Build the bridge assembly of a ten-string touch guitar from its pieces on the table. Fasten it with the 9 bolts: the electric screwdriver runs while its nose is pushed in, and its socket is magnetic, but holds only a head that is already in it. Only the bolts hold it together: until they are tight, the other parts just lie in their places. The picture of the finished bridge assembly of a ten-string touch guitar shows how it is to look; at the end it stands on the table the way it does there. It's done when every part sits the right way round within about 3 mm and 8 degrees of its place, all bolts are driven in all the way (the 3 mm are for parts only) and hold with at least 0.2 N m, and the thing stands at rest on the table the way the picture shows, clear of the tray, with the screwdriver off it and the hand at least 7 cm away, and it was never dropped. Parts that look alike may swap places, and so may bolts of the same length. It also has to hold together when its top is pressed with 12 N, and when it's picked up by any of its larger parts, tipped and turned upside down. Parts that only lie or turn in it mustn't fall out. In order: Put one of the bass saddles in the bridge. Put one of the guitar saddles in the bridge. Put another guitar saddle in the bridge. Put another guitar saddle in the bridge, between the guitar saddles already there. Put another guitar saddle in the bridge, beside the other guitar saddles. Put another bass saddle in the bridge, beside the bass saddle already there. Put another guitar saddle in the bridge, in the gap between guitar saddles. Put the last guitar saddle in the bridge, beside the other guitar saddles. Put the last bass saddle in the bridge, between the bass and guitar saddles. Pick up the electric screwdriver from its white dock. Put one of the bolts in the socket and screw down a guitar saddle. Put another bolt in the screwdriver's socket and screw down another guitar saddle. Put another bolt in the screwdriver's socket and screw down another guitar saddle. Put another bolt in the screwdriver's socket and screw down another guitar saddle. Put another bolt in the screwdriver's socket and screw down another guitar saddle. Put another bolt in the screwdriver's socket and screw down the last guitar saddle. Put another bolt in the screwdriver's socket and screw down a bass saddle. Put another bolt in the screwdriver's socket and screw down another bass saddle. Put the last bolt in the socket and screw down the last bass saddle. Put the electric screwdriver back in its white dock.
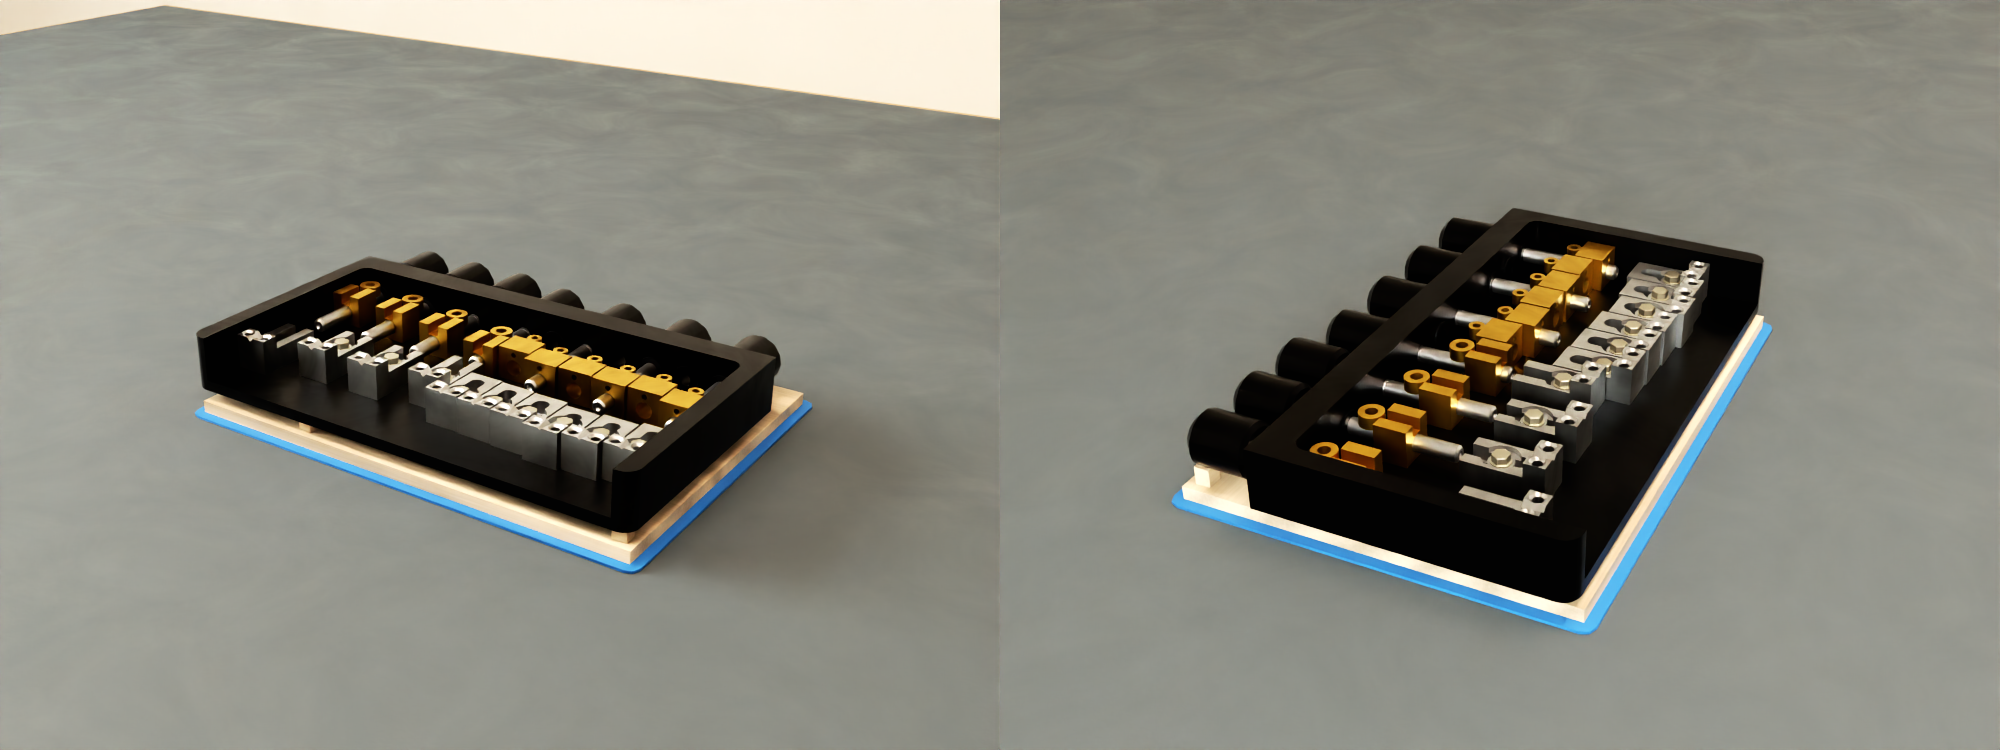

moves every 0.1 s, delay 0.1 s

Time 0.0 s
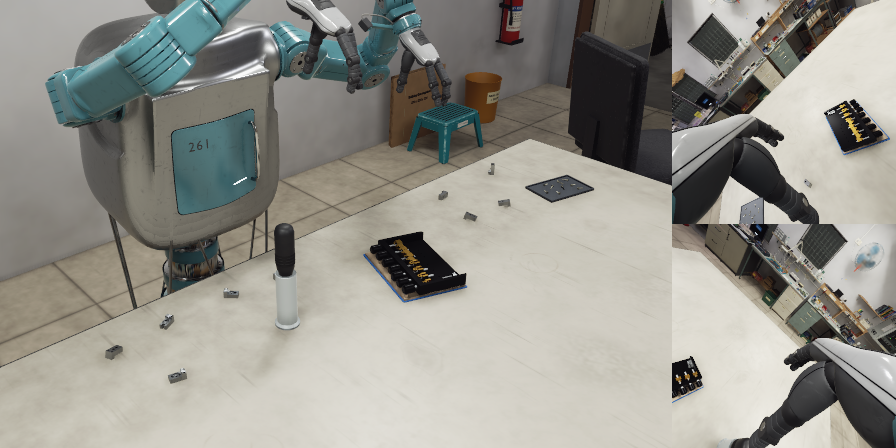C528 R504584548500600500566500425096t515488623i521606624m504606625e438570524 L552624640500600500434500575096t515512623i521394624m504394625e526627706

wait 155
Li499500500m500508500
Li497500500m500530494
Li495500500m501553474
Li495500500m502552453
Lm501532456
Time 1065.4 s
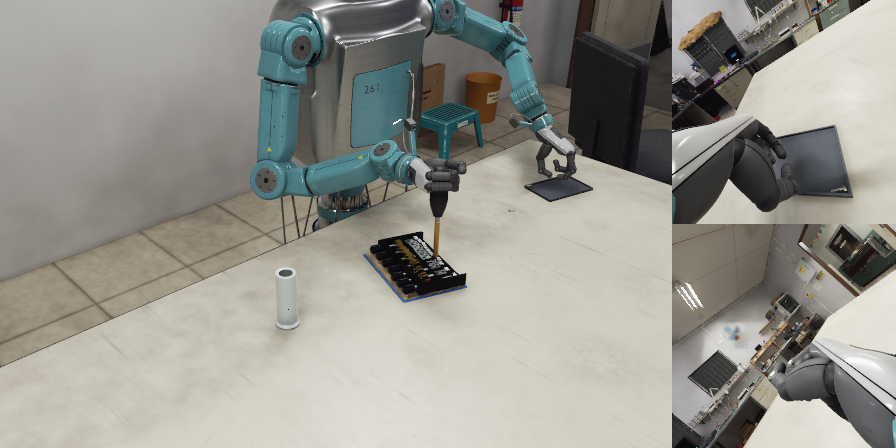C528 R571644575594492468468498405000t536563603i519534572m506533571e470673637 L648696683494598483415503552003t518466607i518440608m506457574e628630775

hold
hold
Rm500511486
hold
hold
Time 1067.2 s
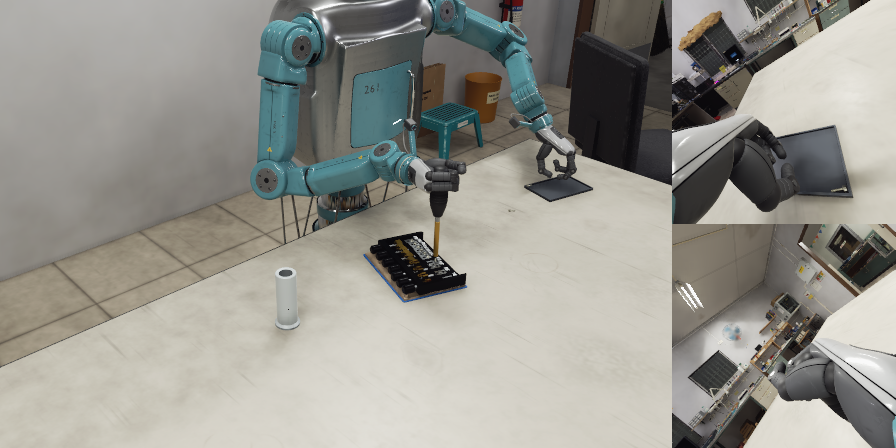C528 R571644576594492468468498405000t536563603i520535572m506534571e471674638 L648696683494598483415503552003t518466607i518440608m506457574e628630775

Rm500511486
hold
hold
hold
hold
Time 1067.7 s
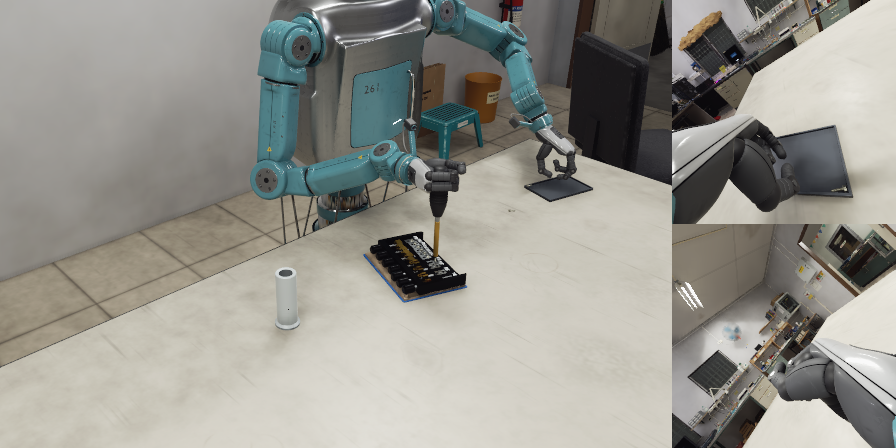C528 R571644576594492468468498405000t536563603i520535572m506534571e470673638 L648696683494598483415503552003t518466607i518440608m506457574e628630775

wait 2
R500499500
R499497500
R499496500
R499497499m499511486
R500500499
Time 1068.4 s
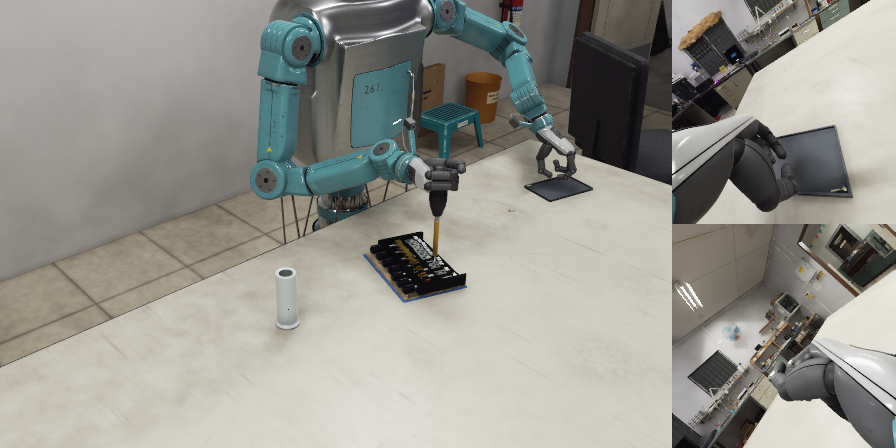C528 R570644576594492468468498405000t536563603i519534572m506534571e470673638 L648696683494598483415503552003t518466607i518440608m506457574e628630775

R501503500
R501503501e498499499
hold
Rm500510486
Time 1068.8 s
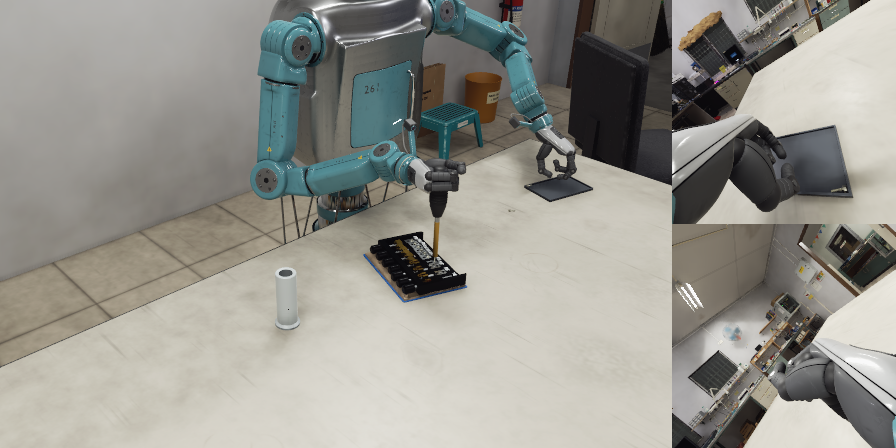C528 R570644576594492468468498405000t536563603i519534572m505534571e470673638 L648696683494598483415503552003t518466607i518440608m506457574e628630775

hold
R500501500m501511486
hold
hold
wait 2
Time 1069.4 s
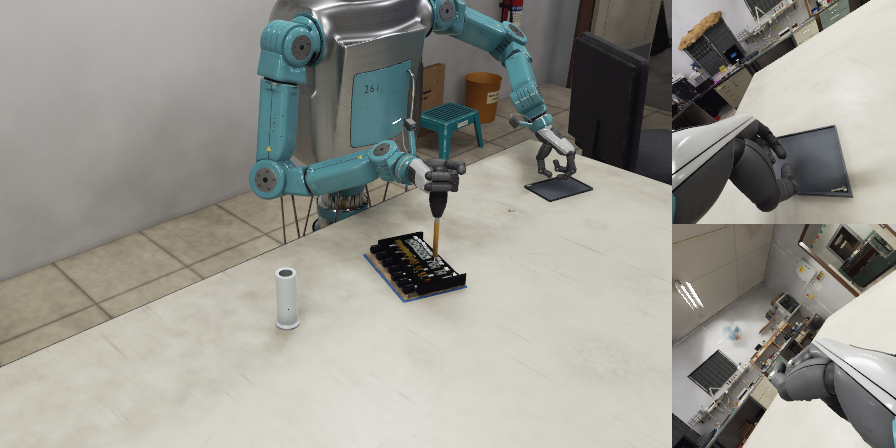C528 R570644576594493468468498405000t536563603i520534572m506534571e470673637 L648696684494598483415503552003t518466607i518440608m506457574e628630775

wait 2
R500499500
R499497500
hold
R500497499
R501499499
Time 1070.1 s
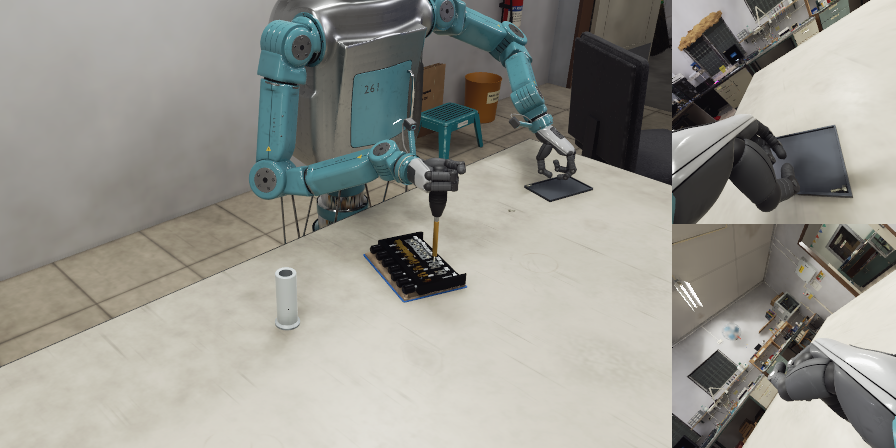C528 R570644576594492468468498405000t536563603i519534572m506534571e470673637 L648696683494598483415503552003t518466607i518440608m506457574e628630775

R501502499
R500503499
hold
hold
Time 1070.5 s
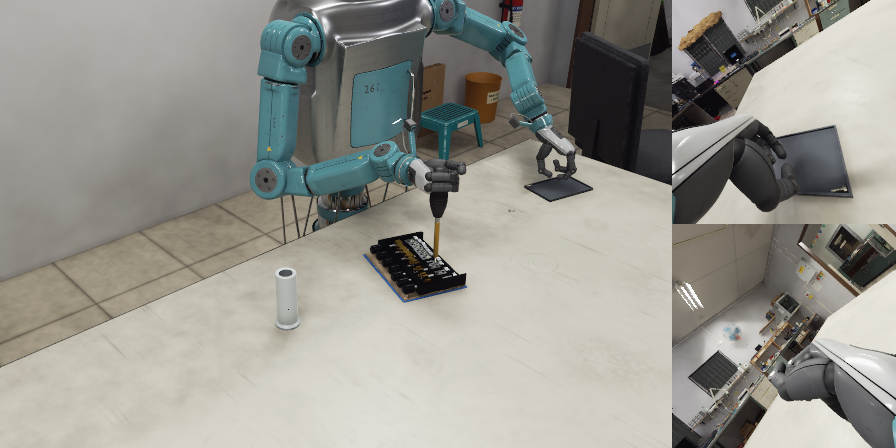C528 R570644575594492468468498405000t536563603i520535572m506534571e470673637 L648696683494598483415503552003t518466607i518440608m506457574e628630775

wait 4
R500501500m499510486
hold
hold
R500499500
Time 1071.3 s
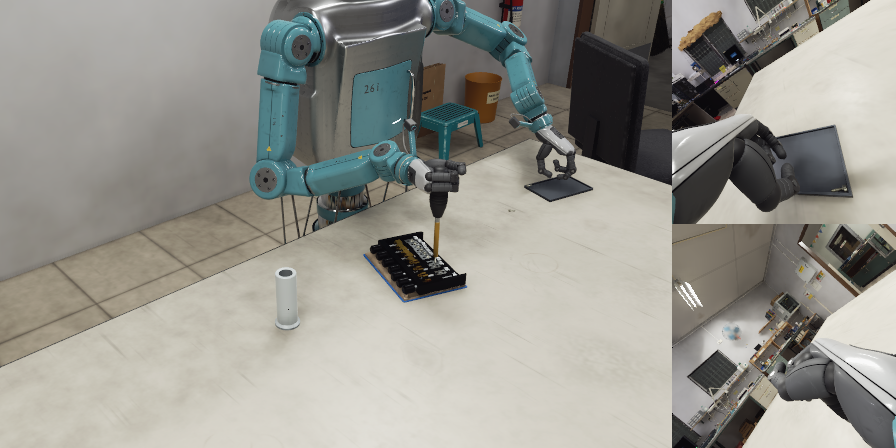C528 R571644575594492468468498405000t536563603i520534572m505533571e470673637 L648696684494598483415503552003t518466607i518440608m506457574e628630775

R499497500
hold
R499497501m500510486
R500499502
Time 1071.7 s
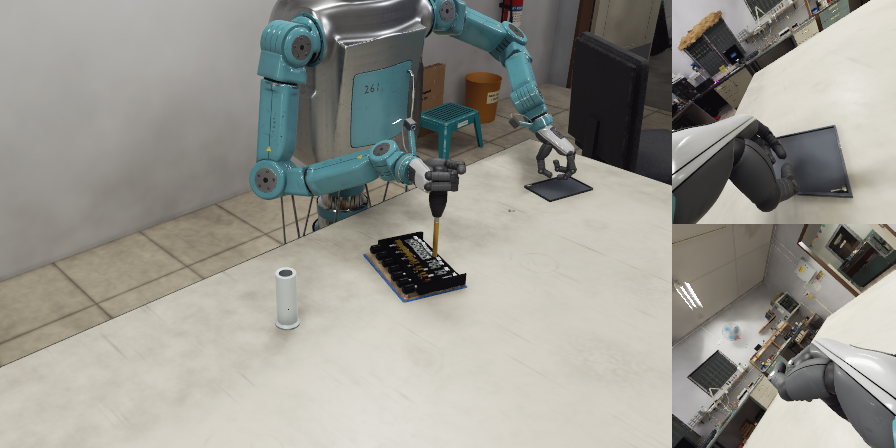C528 R570644575594492468468498405000t536563603i519534572m505533571e470673637 L648696683494598483415503552003t518466607i518440608m506457574e628630775

R500502501
Rm501510486
R500501500
hold
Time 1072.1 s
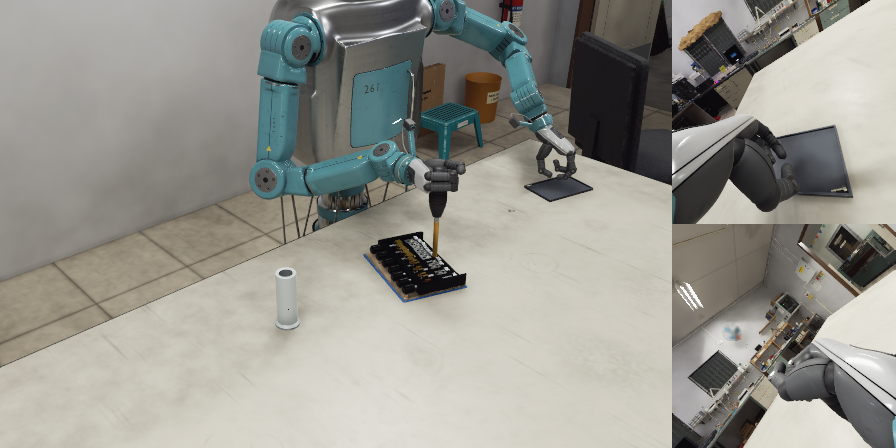C528 R570644575594492468468498405000t536563603i519534572m505533571e470673638 L648696683494598483415503552003t518466607i518440608m506457574e628630775

hold
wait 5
R500500500
R500498500
R500496500
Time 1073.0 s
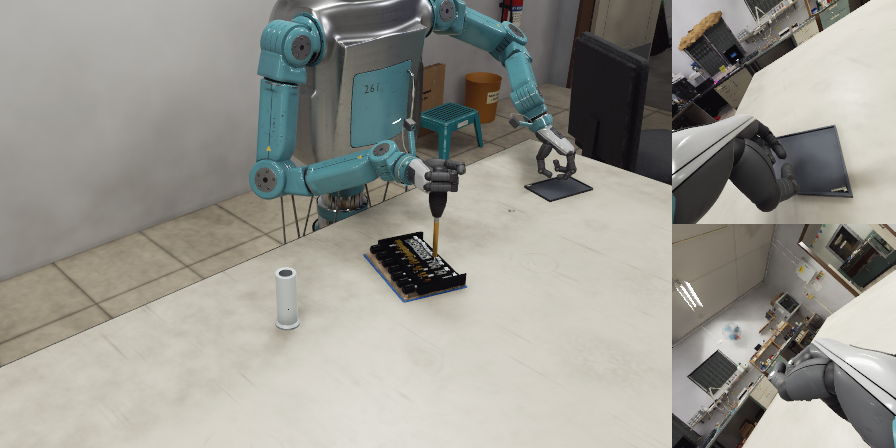C528 R570644576594492468468498405000t536563603i520534572m506533571e470673638 L648696683494598483415503552003t518466607i518440608m506457574e628630775

R499496499
R499498499
R500501499
R501503500
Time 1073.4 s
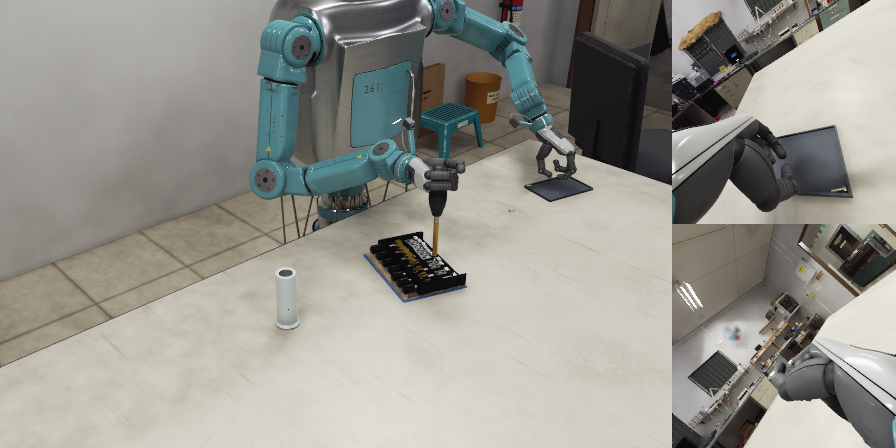C528 R570644575594492468468498405000t536563603i520534572m506533571e470673637 L648696683494598483415503552003t518466607i518440608m506457574e628630775

hold
R500501500
Rm500510485
hold
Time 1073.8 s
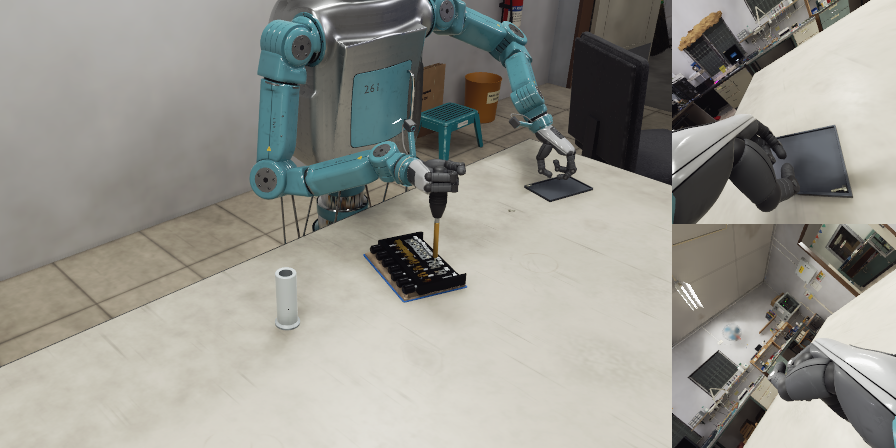C528 R570644575594492468468498405000t536563603i519534572m506533571e470673638 L648696683494598483415503552003t518466607i518440608m506457574e628630775

hold
hold
hold
Rm500511486
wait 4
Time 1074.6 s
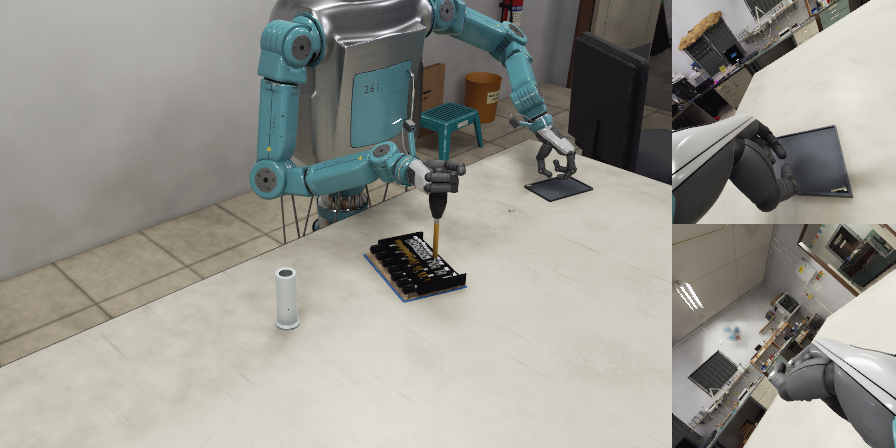C528 R570645575594492468468498405000t536563603i519534572m505533571e470673638 L648696683494598483415503552003t518466607i518440608m506457574e628630775

R499502501
R498502501e500502507
R497501500
R496500501e499502507
